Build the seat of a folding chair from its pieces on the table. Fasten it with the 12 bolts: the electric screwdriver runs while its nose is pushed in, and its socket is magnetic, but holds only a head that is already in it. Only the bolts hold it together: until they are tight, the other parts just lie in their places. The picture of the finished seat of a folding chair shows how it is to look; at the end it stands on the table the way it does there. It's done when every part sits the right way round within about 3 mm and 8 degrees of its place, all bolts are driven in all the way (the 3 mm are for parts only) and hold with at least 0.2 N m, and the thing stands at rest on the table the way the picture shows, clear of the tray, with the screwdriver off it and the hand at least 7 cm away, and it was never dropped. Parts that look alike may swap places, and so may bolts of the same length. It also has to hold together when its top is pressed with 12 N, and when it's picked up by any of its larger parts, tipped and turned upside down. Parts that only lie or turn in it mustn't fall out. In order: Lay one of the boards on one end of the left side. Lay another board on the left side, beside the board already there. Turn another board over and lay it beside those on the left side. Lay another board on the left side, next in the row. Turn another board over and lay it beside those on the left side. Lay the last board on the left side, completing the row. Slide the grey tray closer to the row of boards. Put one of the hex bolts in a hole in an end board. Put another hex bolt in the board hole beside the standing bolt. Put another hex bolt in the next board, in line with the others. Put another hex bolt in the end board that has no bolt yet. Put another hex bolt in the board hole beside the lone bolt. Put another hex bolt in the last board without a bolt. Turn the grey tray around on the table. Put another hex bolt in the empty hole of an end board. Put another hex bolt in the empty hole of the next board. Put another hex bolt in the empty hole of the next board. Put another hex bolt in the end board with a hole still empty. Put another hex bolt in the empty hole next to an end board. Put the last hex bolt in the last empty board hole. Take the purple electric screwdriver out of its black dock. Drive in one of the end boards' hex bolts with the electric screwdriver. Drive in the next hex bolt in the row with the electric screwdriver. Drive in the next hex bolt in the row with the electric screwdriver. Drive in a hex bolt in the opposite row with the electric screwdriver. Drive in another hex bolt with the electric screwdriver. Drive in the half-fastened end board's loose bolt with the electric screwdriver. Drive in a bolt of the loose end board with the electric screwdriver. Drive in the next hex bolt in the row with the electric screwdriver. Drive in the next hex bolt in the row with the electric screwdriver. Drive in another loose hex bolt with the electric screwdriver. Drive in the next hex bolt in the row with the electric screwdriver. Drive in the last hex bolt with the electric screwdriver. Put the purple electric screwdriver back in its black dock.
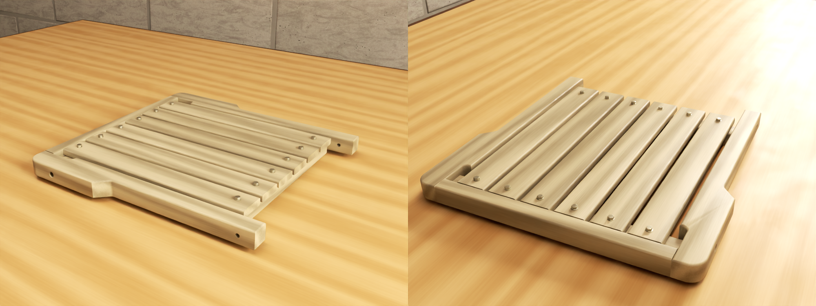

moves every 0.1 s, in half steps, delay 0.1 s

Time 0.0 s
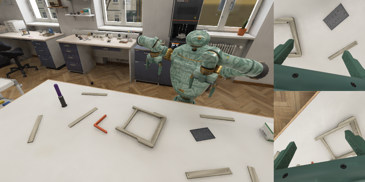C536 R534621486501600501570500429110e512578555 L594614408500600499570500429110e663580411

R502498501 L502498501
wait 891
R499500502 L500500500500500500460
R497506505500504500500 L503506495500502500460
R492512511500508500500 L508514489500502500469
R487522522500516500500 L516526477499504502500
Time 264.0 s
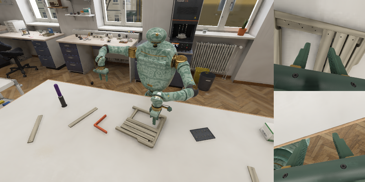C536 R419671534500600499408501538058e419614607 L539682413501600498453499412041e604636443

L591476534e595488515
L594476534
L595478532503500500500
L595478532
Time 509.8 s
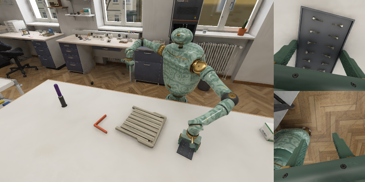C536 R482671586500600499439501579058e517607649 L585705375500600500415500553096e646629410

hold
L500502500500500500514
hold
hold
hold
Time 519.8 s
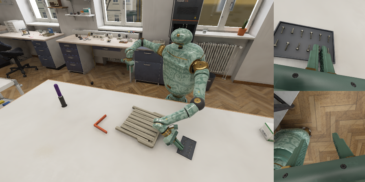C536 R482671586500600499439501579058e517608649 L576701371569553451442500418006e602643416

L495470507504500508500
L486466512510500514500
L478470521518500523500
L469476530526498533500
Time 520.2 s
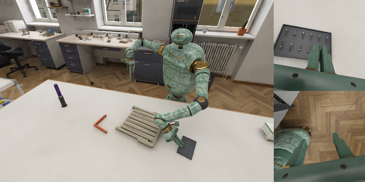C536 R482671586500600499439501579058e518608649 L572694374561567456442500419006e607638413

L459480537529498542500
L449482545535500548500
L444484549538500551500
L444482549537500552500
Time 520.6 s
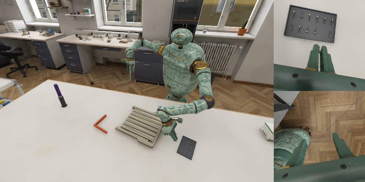C536 R482671586500600499439501579058e518608649 L563691382537589474442500418006e614634410

L444480549538500553500
L444474549538500553500
L443472550538500553500
L445472552537500552500
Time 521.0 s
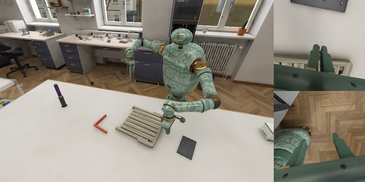C536 R482671586500600499439501579058e518608649 L551686393500600500442500418006e622633409

L450474548533500547500
L455478540529500539500
L465484529523500530500
L477490518516500523500
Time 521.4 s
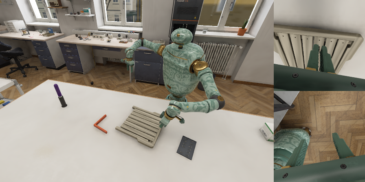C536 R482671586500600499439501579058e518608649 L541681401472594520442500418006e627635409

L489494509510500514500
L495498504
hold
hold
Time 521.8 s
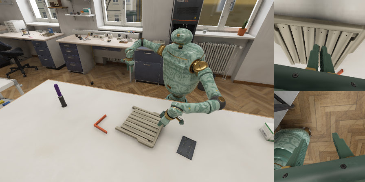C536 R482671586500600499439501579058e518608649 L540681402466591524442500418006e628636409

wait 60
L500498503
L496500509
L489502519
L477504533
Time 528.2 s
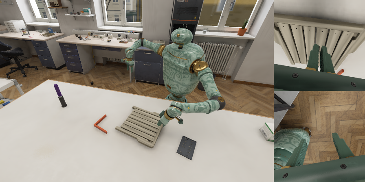C536 R482671586500600499439501579058e517608649 L539681405466591524442500418006e627636409

L465504546
L454506558
L448508568
L442508577
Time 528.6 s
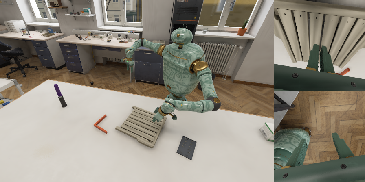C536 R482671586500600499439501579058e517608649 L529683416466591524442500418006e619640411

L438508581
L440508580
L444506578
L445506579
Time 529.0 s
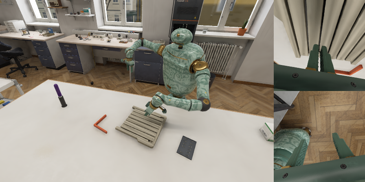C536 R482671586500600499439501579058e517608649 L516684434466591524442500418006e606643415

L444506580
L447510576
L455516568
L466520556
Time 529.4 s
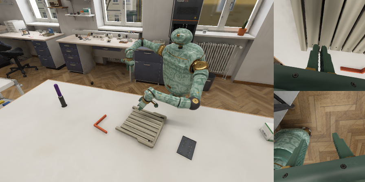C536 R482671586500600499439501579058e517608649 L505687450466591524442500418006e593647421

L475522543
L483524527
L490522515
L495516507
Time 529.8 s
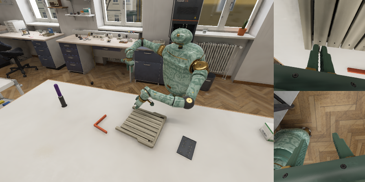C536 R482671586500600499439501579058e517608649 L500693457466591524442500418006e589649426

L500510503
hold
hold
hold
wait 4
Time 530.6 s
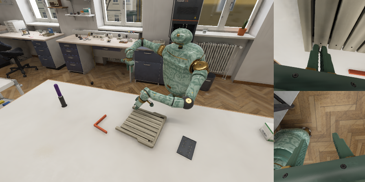C536 R482671586500600499439501579058e518608649 L500693457466591524442500418006e589650426

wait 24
L504502498
L505502496
L504502498
L503504500
L502506501
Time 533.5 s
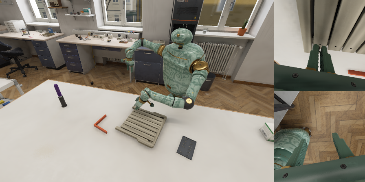C536 R482671586500600499439501579058e518608649 L501694456466591524442500418006e590651426

L500506500
L500508500
L502508501
L502506501
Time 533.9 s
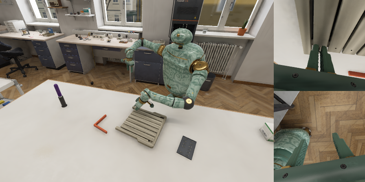C536 R482671586500600499439501579058e517608649 L501696456466591524442500418006e590651426

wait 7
L502506501
hold
hold
L504506501
L503506500
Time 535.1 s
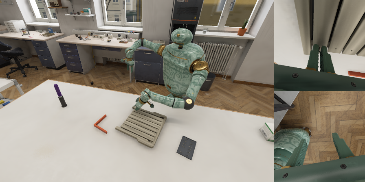C536 R482671586500600499439501579058e517608649 L501696456465591524442500418006e590651426

L501504498
L498506499
hold
L500506500
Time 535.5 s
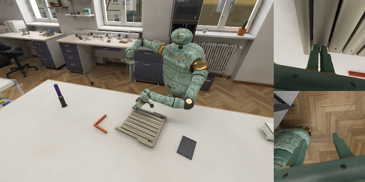C536 R482671586500600499439501579058e517608649 L501696456466591524442500418006e590651426

L500504503
hold
L502506504
hold
L506506502
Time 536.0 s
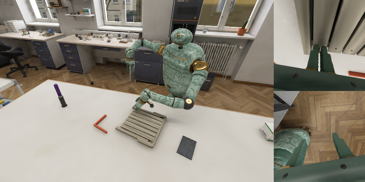C536 R482671586500600499439501579058e517608649 L501696457465591524442499418006e590651426

hold
L507506500
L507506497
L503506495
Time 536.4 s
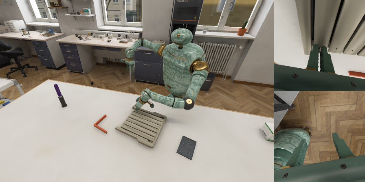C536 R482671586500600499439501579058e518608649 L501696457465590524442500418006e590652426

L502506494
L499506494
L497506493
hold
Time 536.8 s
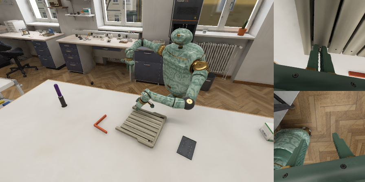C536 R482671586500600499439501579058e518608649 L501696456465591525442500418006e590651426

L498504496
L496504499
hold
L499506504
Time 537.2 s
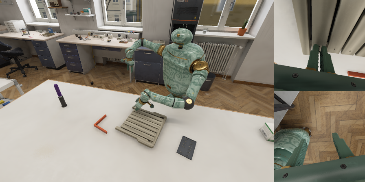C536 R482671586500600499439501579058e517608649 L501696456466591524442500418006e589651426

L499506504
L498506506
L500506507
L503506507
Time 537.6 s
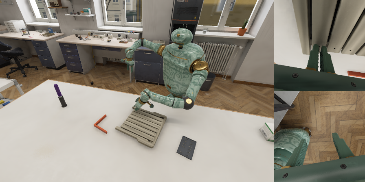C536 R482671586500600499439501579058e518608649 L500696456466591524442500418006e589651427

L500500503
L502500501500500500500
L500502500
L500506500498500499500
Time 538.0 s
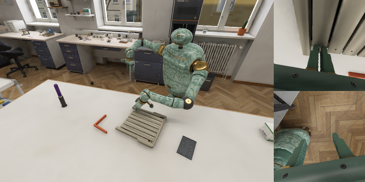C536 R482671586500600499439501579058e518608649 L500697456466591523442499418006e589652427

L502506501
L502504501
L503506500
L501506498498500499500
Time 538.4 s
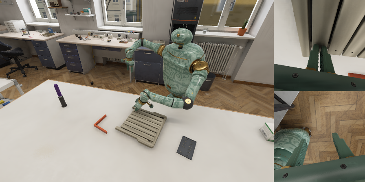C536 R482671586500600499439501579058e518608649 L500698456466591523442499418006e589652427

L501508498
hold
hold
L503506500500500497500
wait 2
